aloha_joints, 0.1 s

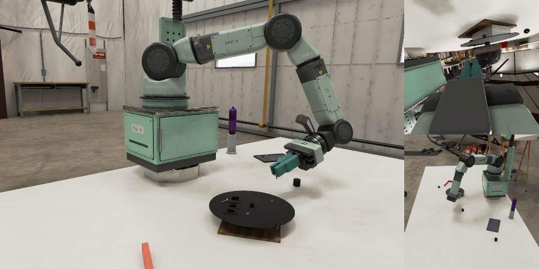R joints -35 71 1 85 -36 87 -15, 373 78 855, -24 -89 -39, 97 -26 0, 6. Camera 806 -572 1091, -74 65 -19, 66 75 2
[-0.613, 1.243, 0.013, 1.480, -0.630, 1.511, -0.256, 0.07]

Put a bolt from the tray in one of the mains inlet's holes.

[-0.648, 1.246, -0.046, 1.633, -0.747, 1.436, -0.215, 0.00]
